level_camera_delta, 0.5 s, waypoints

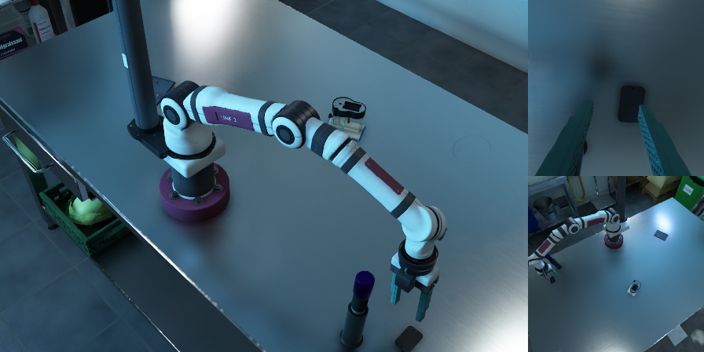R 295 1029 617, 6 100 -7, 71 -9 -70, 48. Camera 1102, 1 73 69, 100 -1 0

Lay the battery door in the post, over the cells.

R506524470499500499500
